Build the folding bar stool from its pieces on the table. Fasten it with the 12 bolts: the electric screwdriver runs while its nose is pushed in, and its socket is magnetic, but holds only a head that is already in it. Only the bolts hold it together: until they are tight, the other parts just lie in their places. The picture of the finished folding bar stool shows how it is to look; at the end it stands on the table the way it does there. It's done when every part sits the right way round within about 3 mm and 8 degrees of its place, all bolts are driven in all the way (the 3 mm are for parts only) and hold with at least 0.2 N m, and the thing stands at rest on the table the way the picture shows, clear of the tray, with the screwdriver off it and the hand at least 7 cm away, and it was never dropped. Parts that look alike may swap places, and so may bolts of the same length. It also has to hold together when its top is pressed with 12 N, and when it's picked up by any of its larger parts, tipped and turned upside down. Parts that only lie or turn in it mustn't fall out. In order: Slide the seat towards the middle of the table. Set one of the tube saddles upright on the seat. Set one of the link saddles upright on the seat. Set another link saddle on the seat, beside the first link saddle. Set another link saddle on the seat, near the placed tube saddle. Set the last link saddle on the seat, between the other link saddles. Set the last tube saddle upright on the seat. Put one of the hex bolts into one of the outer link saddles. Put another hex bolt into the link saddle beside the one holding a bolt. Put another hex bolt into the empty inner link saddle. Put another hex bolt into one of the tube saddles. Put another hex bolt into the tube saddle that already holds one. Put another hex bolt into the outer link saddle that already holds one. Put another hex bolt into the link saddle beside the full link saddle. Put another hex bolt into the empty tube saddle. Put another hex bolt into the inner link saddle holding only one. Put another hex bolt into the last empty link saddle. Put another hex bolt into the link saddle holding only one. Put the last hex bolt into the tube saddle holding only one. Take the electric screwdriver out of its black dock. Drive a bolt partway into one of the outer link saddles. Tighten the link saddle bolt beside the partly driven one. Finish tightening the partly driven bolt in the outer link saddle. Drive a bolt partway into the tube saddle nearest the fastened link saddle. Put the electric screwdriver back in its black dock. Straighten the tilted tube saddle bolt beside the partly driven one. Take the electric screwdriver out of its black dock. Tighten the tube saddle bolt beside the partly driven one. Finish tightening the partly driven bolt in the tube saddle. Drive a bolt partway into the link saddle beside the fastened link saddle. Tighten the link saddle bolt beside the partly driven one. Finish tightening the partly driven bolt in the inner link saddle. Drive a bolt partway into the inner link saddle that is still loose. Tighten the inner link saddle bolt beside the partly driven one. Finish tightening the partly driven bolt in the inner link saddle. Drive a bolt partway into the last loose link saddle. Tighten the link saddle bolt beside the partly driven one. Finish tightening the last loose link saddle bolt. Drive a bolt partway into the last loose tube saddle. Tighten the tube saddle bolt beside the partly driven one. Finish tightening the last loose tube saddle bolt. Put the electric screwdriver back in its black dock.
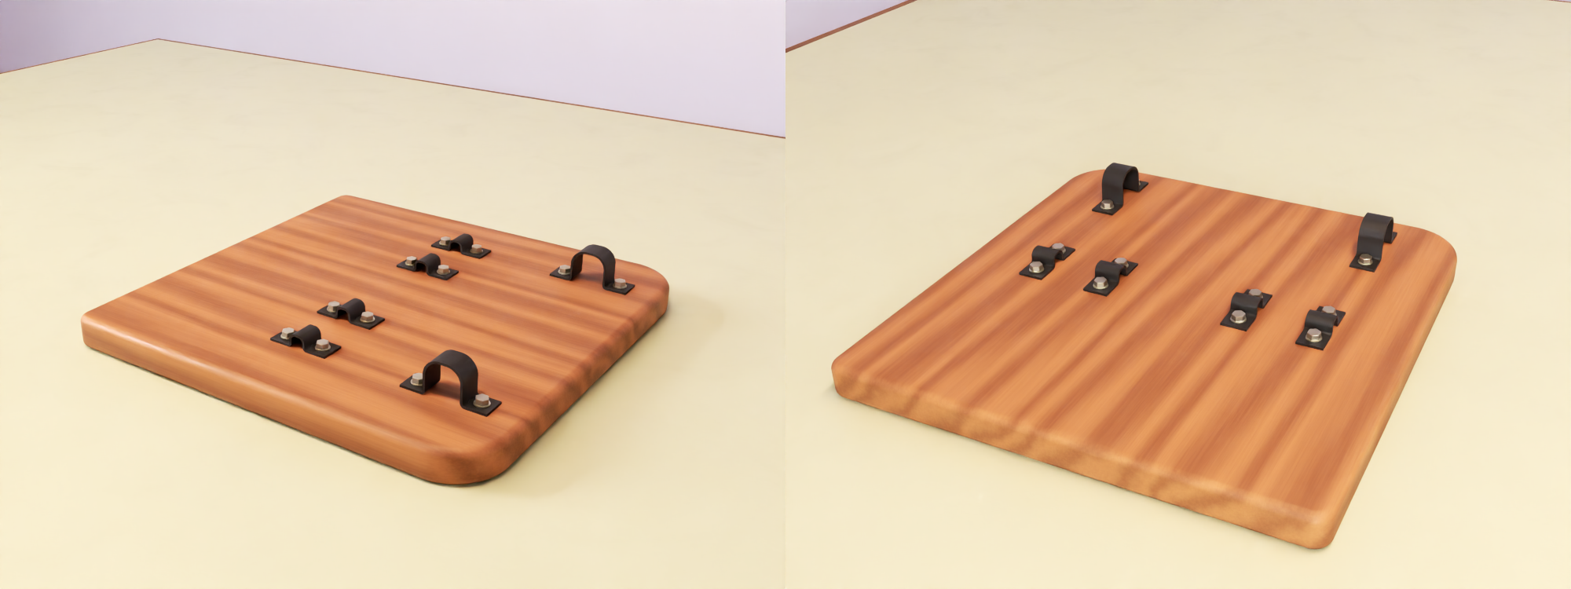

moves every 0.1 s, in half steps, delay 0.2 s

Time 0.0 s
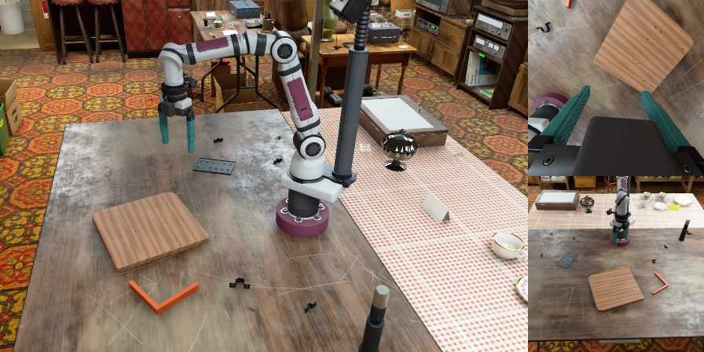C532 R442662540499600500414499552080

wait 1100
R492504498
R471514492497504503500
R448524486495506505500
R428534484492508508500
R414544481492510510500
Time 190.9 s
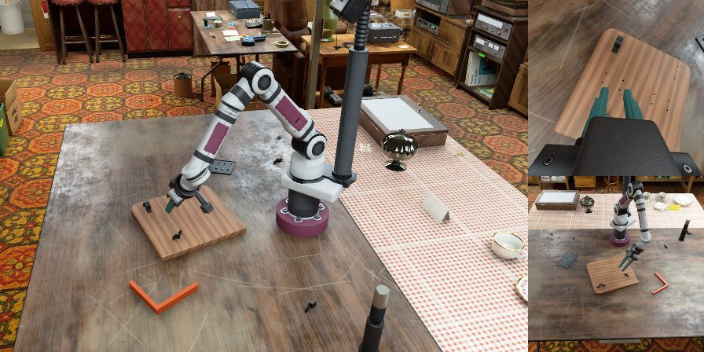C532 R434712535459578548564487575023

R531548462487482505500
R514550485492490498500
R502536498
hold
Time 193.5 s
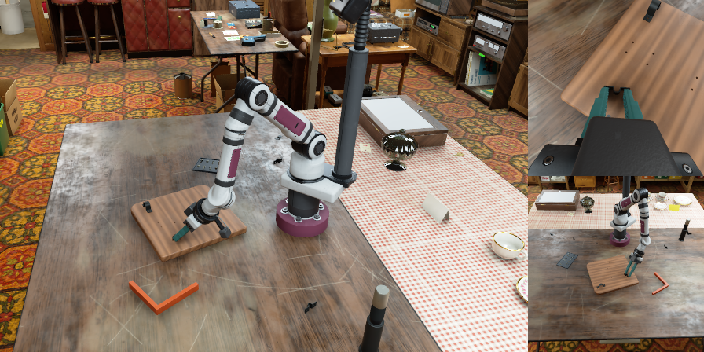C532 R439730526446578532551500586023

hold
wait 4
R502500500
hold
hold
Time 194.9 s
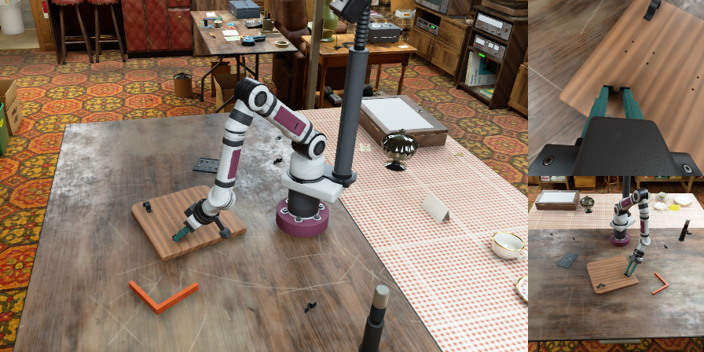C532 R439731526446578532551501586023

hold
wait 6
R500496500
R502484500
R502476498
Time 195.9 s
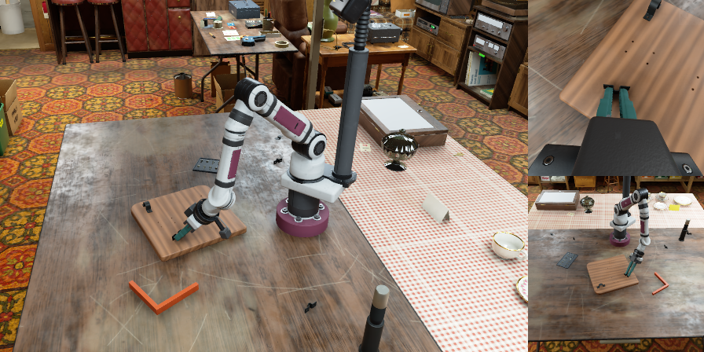C532 R439731526446578532551501586010

hold
hold
hold
hold
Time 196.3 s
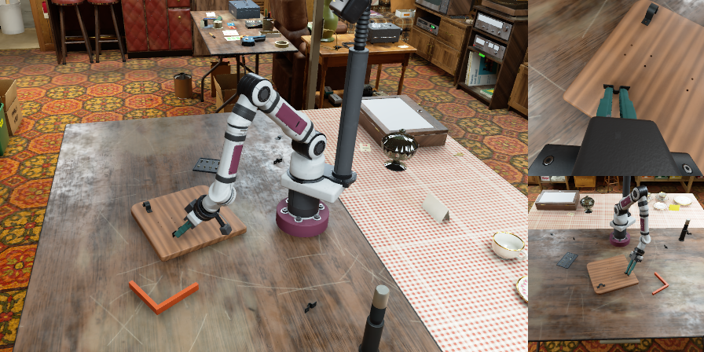C532 R440727526446578531551501586010

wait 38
R500494502
R500484502
R497472505504500499500
R491464512509498498500
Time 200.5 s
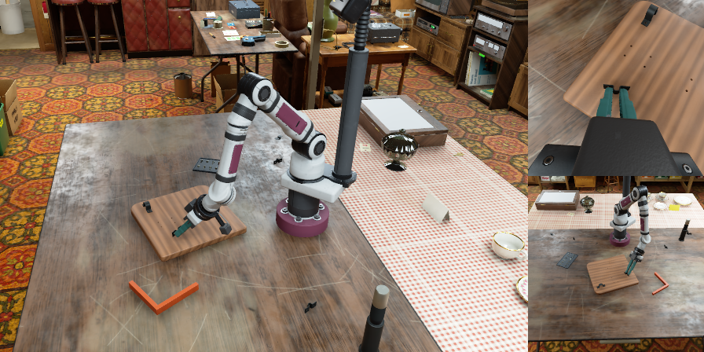C532 R440726526446578531551501586010

R484466527517496496500
R474476545529494490500
R473486560538494484500
R478488565542494478500
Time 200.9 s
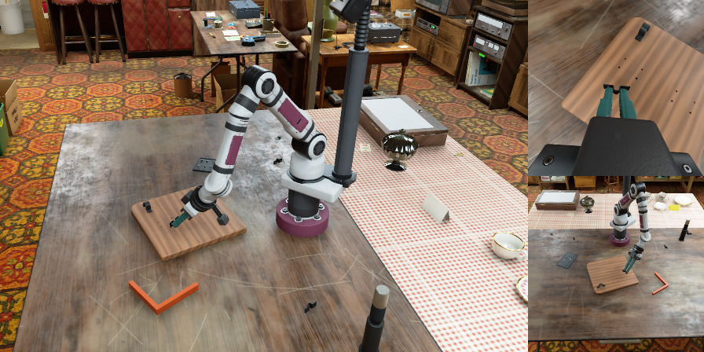C532 R437720530447577537549491587010

R485488566540494474500
R492490566537496469500
R496494563534496465500
R503496560532496458500
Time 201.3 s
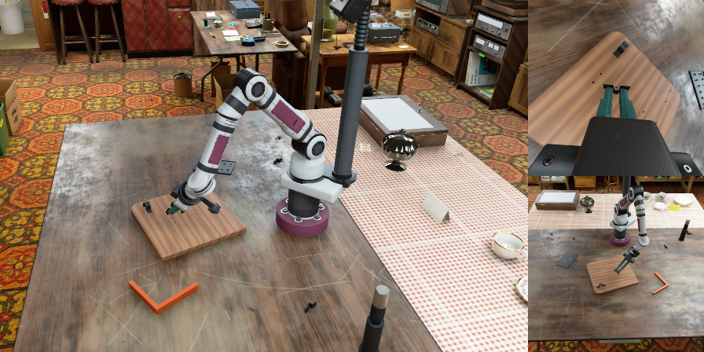C532 R433717544458572556540460582010

R510496556526498455500
R517496551521498451500
R523498546515498448500
R526500540510498447500
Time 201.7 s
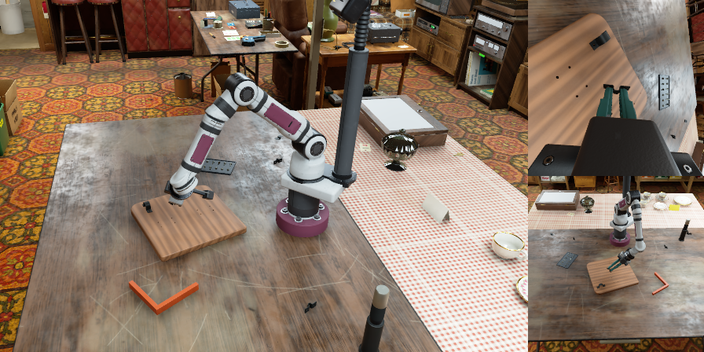C532 R435716557479569569522434572010

R530502533504498446500
R533504526498498444500
R535506520490498443500
R534506512484498441500
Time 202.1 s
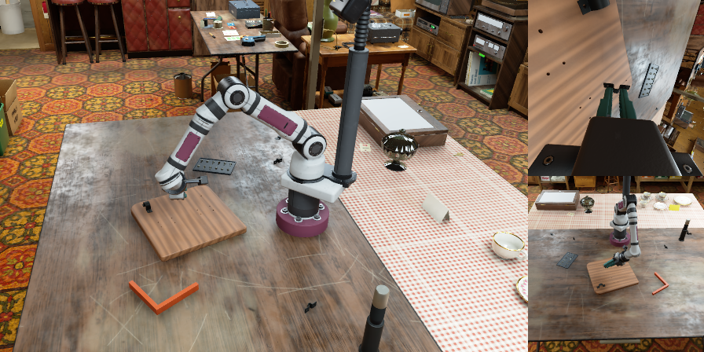C532 R441716565505568573493427568010

R534506505478496442500
R533506499473496445500
R530504494468496450500
R527504488461496453500
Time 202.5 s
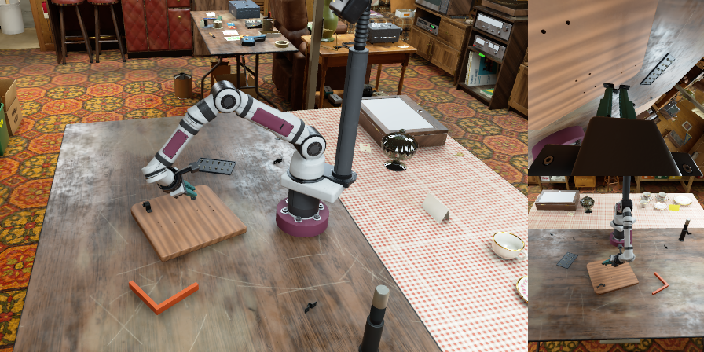C532 R448717567533569564464446576010

R522506484458496458500
R518512482459496462500
R512522484467496472500
R506534491481498486500
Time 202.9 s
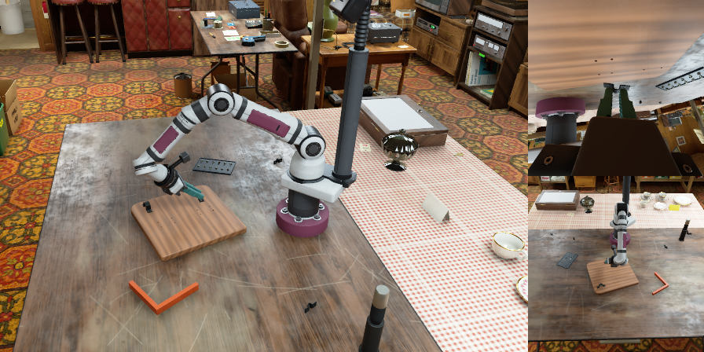C532 R454718564554570546450483585010

R501532496
R498518498498500500500
R498504500
hold
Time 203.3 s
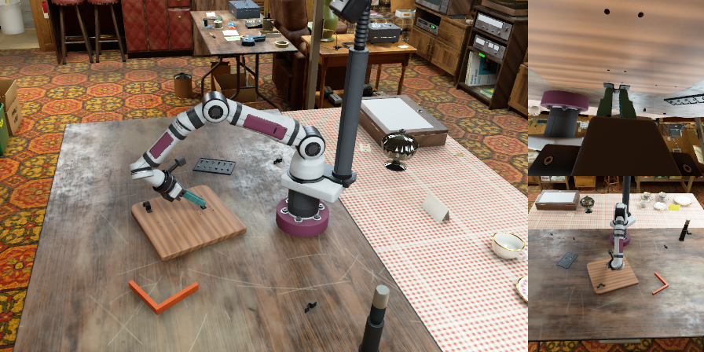C532 R455724562561569538448499585010

hold
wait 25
R502500500
R511504506
R524506513
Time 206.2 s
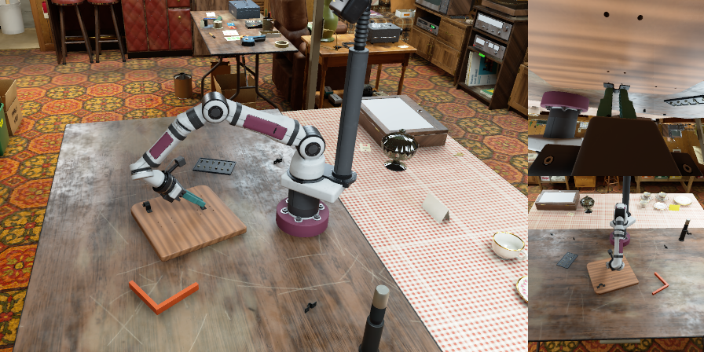C532 R455724562561570538448499585010

R529512517498500500500
R529516517498500502500
R522518513
R513516507
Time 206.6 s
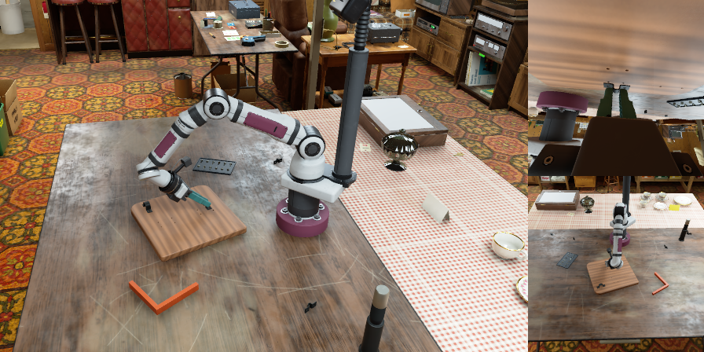C532 R459726565561570538448499585010

R505512503
hold
R500502500
hold
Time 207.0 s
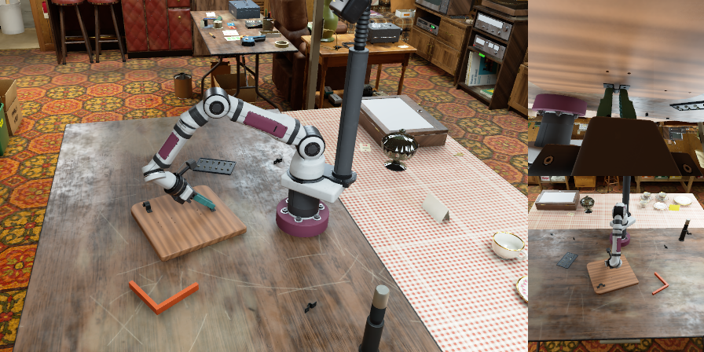C532 R462729566561570537448499585010

hold
hold
hold
R502502500
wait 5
R502502500500500500514
R502502500500500500508
hold
R500500500
hold
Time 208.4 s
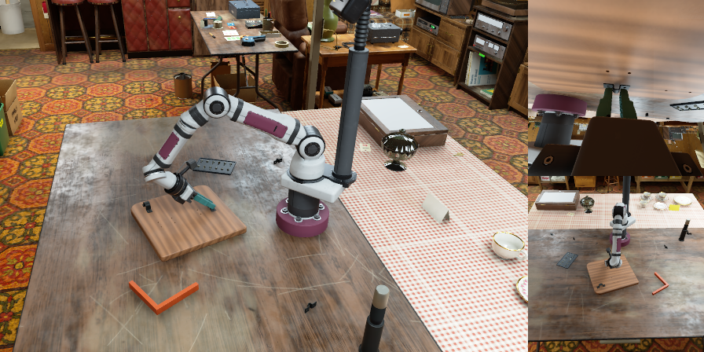C532 R462729566560570538448499585018

hold
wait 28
R498496500
R497488497
R492480500500502500500
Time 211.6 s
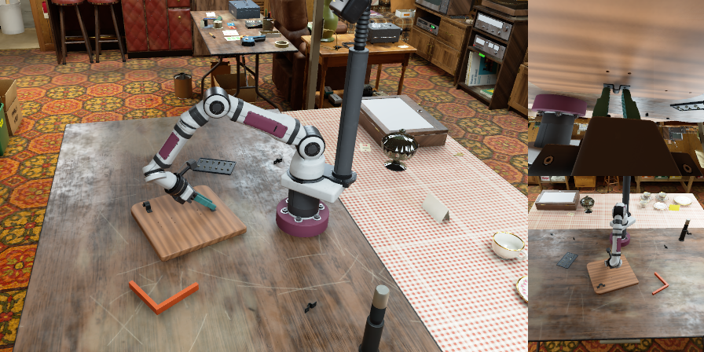C532 R462729566560570538448499585018

R487472513500506498500
R484474535500514498505
R484484564500522498500
R485492587501530496500
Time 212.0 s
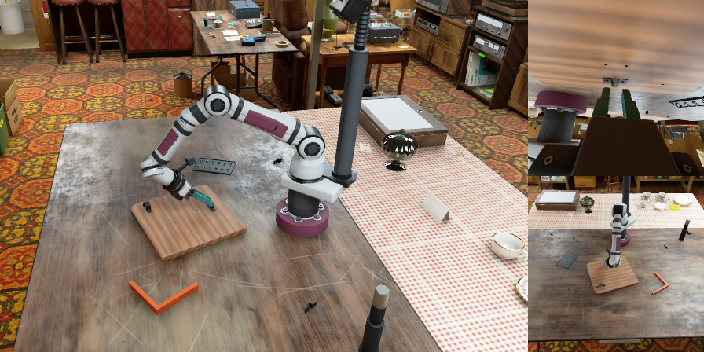C532 R460725567561570536449500586018

R493498599503532497500
R502500601503532497500
R509500598502532498500
R518498596502534498500
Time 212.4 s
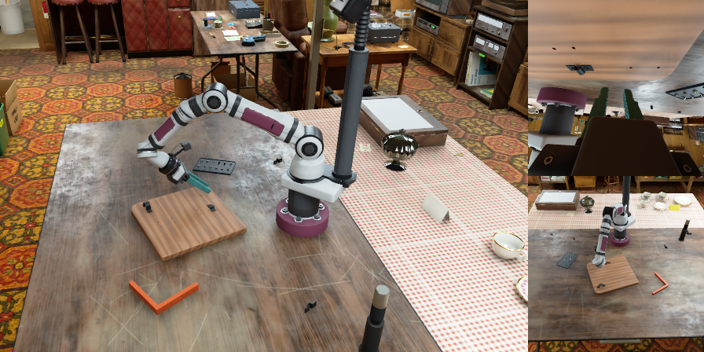C532 R458722583569569523468500595023

R526498596502534498500
R530498595502534498500
R537500594502532498500
R543500591502532498500
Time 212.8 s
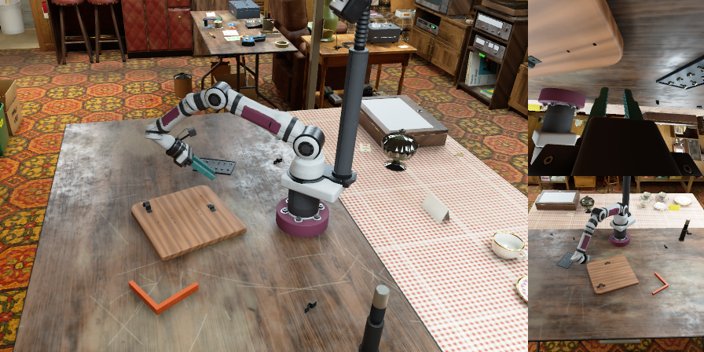C532 R461722603573568505493500600023

R548500588502534498500
R555502584502534500500
R564502580502534500500
R569502577502534500500
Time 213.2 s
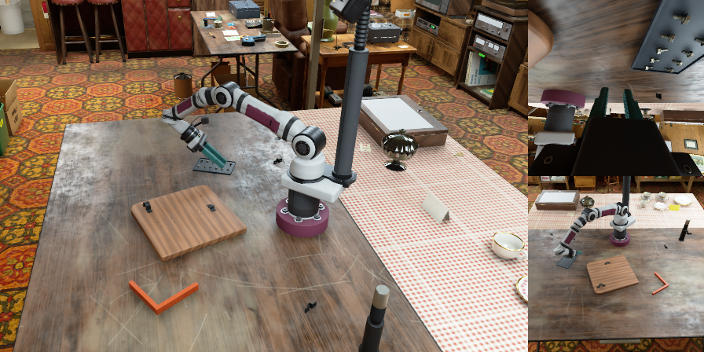C532 R469722622573567487518500598023

R572504573502536500500
R573504569502536500500
R577504562502534500500
R580504556502534500500
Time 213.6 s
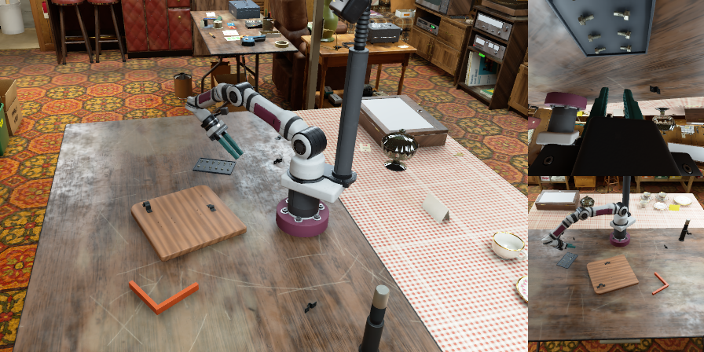C532 R483722638566568469543500590023

R585506551504536501500
R586508546503534503500
R582512536502532502500
R568516525502526500500
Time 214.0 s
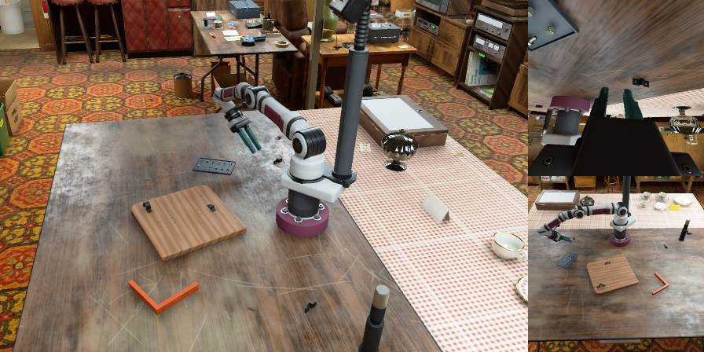C532 R500723650555570453566499575023

R545526508502516500500
R525526499
R509514498
R502504498
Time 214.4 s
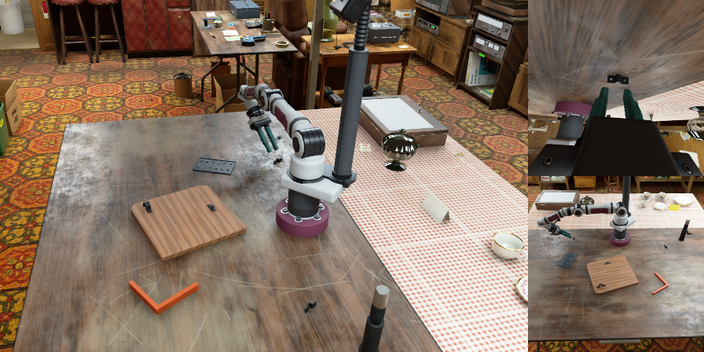C532 R514727655543571444579500561023

R500500500
hold
hold
hold
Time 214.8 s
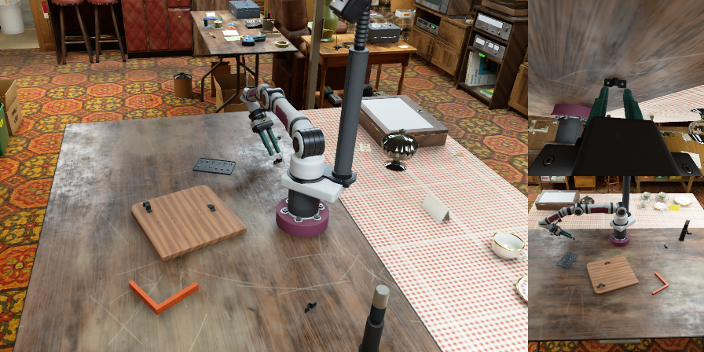C532 R515729655543571445579500561023

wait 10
R501512494
R505526489
R507530487
R506526491
R503516495
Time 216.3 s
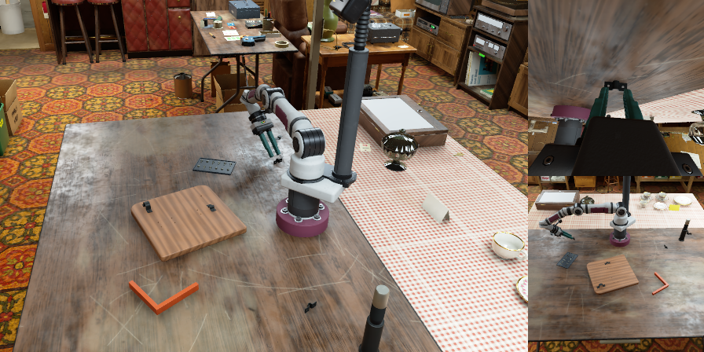C532 R515731654544571445579500562023

hold
hold
hold
hold
